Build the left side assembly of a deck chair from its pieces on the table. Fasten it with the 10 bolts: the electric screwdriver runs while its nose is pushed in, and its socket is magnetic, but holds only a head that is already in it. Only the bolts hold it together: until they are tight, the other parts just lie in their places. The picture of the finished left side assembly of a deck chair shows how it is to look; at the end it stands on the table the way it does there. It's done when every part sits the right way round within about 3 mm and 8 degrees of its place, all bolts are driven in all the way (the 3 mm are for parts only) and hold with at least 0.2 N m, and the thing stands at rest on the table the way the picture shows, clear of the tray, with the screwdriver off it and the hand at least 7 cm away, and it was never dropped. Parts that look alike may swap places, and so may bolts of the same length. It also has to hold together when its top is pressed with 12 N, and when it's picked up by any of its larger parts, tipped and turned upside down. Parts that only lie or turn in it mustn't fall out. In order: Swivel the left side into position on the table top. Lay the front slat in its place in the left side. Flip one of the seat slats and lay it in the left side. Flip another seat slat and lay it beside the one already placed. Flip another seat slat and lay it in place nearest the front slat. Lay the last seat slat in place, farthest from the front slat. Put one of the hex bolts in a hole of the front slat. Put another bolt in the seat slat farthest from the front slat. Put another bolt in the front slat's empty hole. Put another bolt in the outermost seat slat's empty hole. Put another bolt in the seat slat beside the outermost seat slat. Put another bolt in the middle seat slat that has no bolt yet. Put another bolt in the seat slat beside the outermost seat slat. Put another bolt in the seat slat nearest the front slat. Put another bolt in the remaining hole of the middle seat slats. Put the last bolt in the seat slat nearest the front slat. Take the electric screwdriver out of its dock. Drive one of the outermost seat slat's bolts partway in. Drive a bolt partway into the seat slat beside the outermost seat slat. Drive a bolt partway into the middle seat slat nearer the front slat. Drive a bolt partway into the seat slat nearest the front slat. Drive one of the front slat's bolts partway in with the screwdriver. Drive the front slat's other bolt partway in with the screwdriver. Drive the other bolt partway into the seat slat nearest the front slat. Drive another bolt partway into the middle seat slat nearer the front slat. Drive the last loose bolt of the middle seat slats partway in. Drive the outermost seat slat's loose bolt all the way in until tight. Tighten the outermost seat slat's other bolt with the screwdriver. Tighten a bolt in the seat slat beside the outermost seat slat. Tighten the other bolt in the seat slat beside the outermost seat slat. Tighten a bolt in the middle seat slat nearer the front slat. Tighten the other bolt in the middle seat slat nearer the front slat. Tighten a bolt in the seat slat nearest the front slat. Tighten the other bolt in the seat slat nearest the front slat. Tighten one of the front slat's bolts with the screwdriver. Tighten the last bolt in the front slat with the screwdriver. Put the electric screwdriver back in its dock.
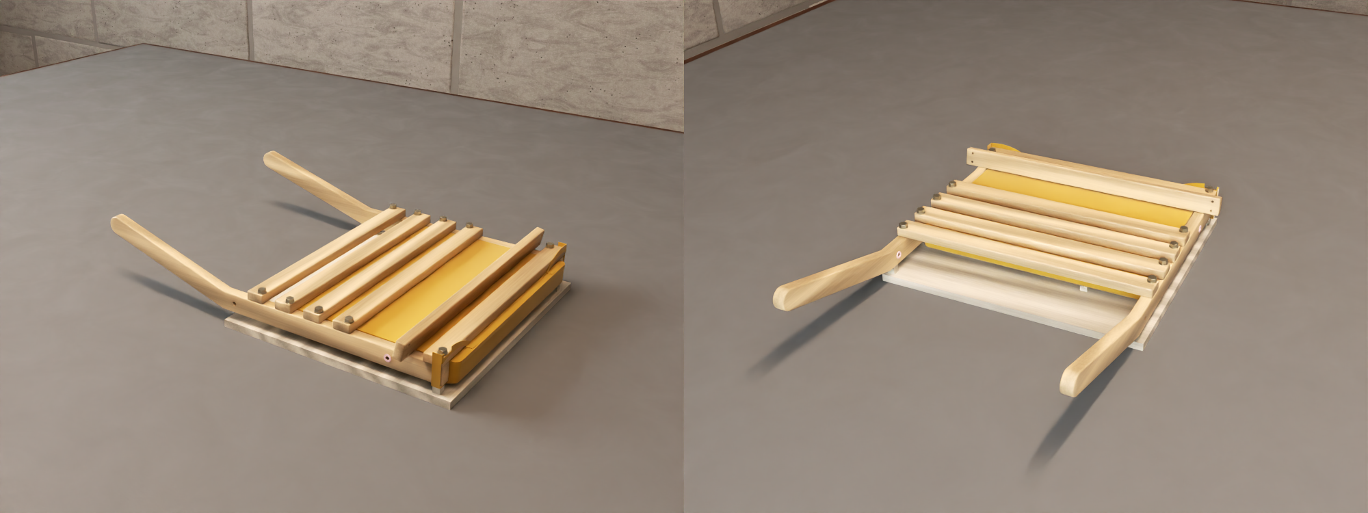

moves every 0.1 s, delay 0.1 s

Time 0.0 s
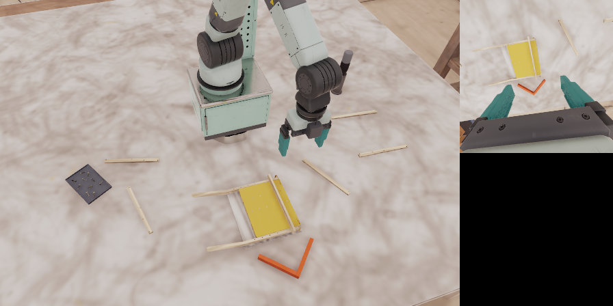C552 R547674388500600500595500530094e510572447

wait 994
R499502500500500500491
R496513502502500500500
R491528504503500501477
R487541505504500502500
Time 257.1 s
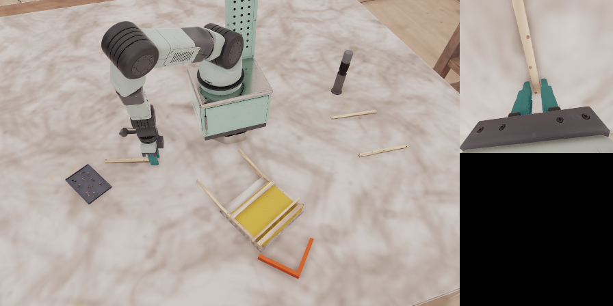C552 R430752435500600500497500600018e442616412

R500500500500500500497
hold
R500500500500500500497
hold
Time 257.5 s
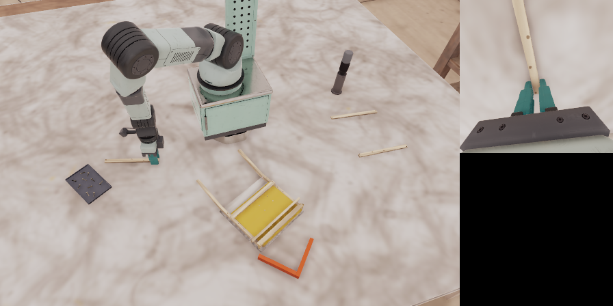C552 R430752435500600500497500600016e442616412

R500500500500500500497
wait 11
R500499500
R500489501500500499500
R501477501500501498500
R503476499500502495500
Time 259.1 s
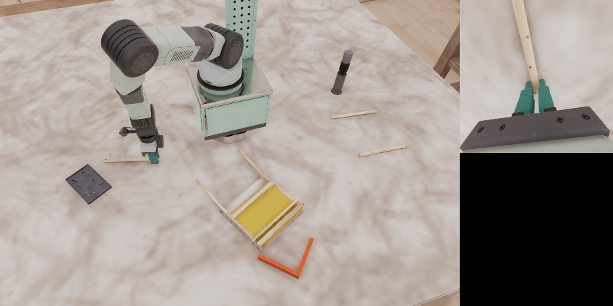C552 R430750436500600500498500600014e442613414

R499481495499503494500e484475539
R497484494499504494500e507487505
R500485497500505493500e521495484
R503482496500506490500
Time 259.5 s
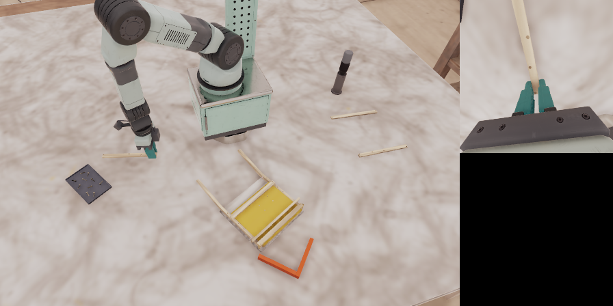C552 R430741434508600499502501600014e440602426

R503479492499507486500
R503477491498508485500
R503478493499509486500
R502480494498508486500
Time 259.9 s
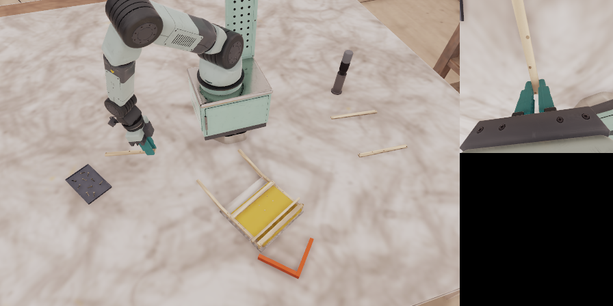C552 R431732431526597495513501599014e447600422

R501479493497508485500
R501480492497509486500
R502481492496508486500
R502482492495508486500
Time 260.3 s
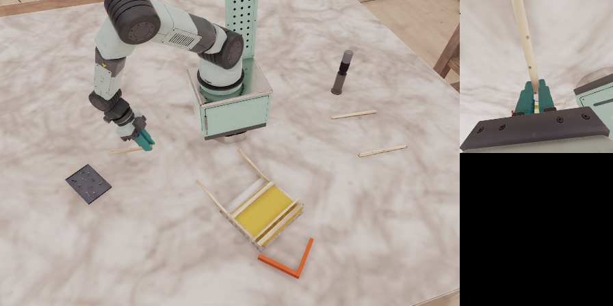C552 R432721427547587486527501596014e444600425

R502482491495509486500
R502482490495509486500
R502483491494508487500e486501514
R502485492494508488500
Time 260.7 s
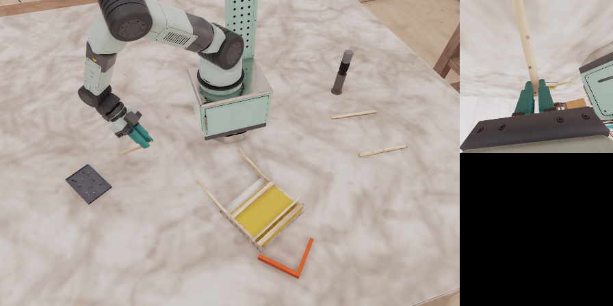C552 R433713424561574473540500592014e438600429

R502485491493509487500
R502486491493508487500
R501488492493508488500
R501489492492508488500
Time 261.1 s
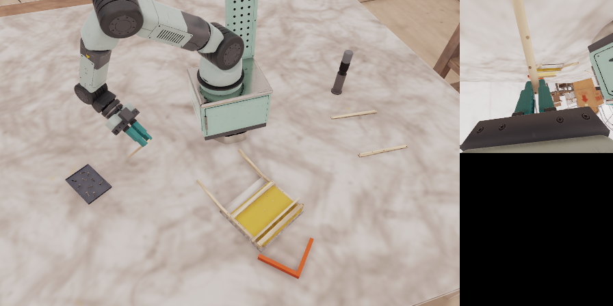C552 R434707420569560460550501587014e434602433

R502489492492508488500
R502490492492509488500
R502492492491508489500
R502493492491508489500
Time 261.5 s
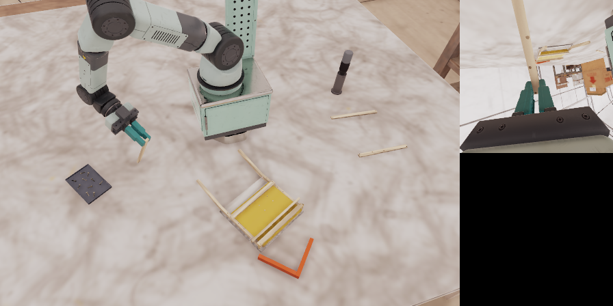C552 R435702416572539443562500579014e426607438

R502494492490509489500
R501494492490509489500
R501496492490508490500
R501498492490508491500
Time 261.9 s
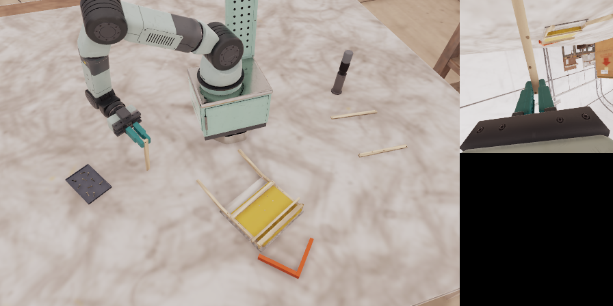C552 R435700413569518430571500570014e420613441

R501501492489509490500e482521513
R502505492488509490500e477527521
R502511492487509490500e474533529
R500513495488508491500e475536532
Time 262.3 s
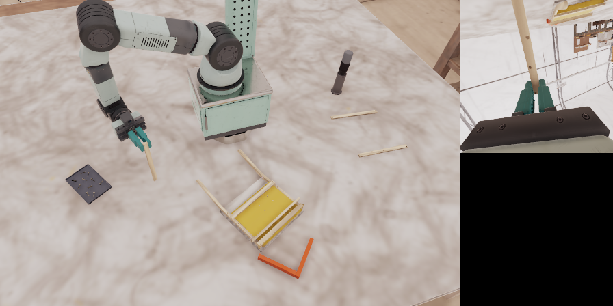C552 R436701409560495420580500560014e410625450

R497512500490507493500e480534532
R494509506493505495500e486525531
R491506512e492513525
R491504516
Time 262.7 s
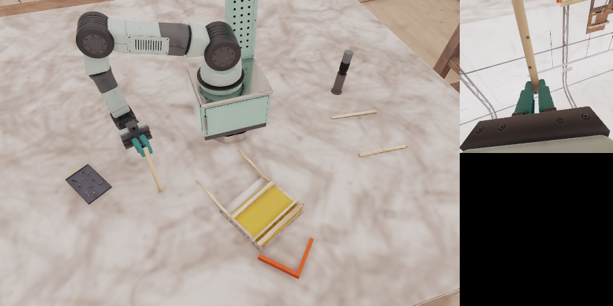C552 R435705409552480417585500553014e404636460

R491503516502500501500
R490504516505500503508
R490505517509500505500
R488507519512500508500
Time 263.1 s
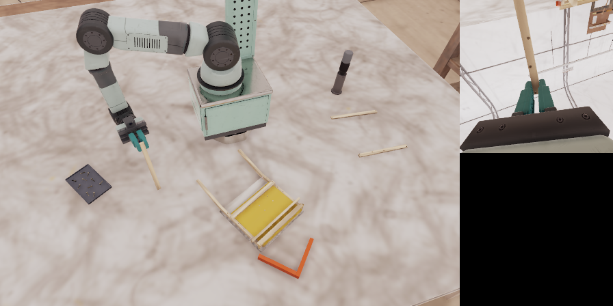C552 R430707416552483416585500552014e403636466

R485508522515500509500
R485509522516500510500
R487511520516500510500
R489512518516499510500
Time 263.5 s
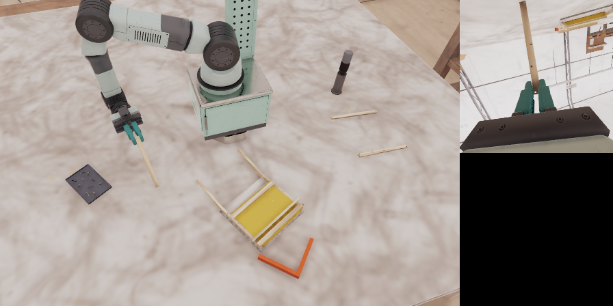C552 R424711426552510415585500552014e407624467

R489513518516499510500
R490513517516500510500
R491514515516500510500
R492515514516500510500
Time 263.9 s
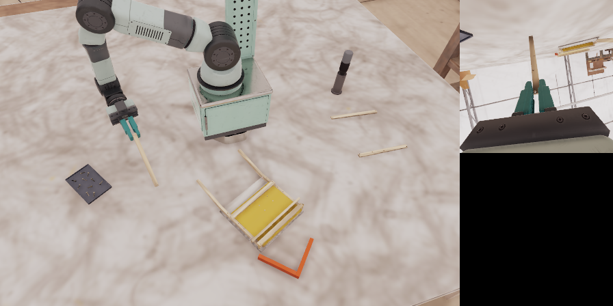C552 R420716433549535420585500553014e410618464

R492516513516500509500
R492517512517500510500
R494518511517500510500
R494518511516500510500
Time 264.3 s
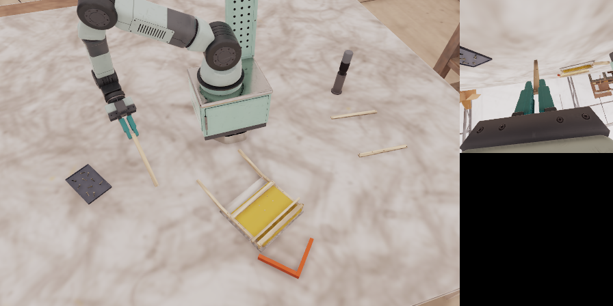C552 R416723439542560432585500552014e414612459

R494519511516500510500
R494519510516500510500
R495520508516500510500e509496484
R496520508517500510500
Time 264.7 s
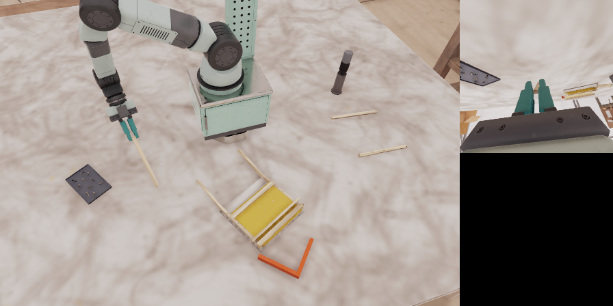C552 R413731444531580449585500552014e418609452

R496520507517500510500
R497520507516500510500
R498521506516500510500
R498522504516500510500
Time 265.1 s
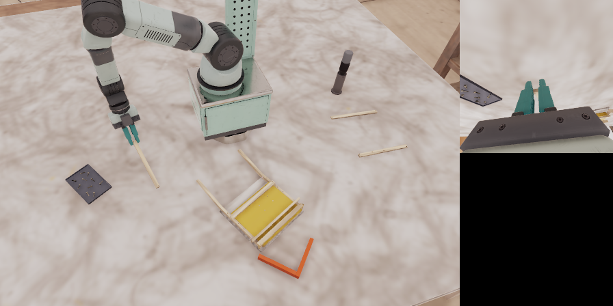C552 R411740447518594470585500552014e421609444

R497521502515500509500
R498519502514500509500
R499515501512500508500
R500510500509500505500
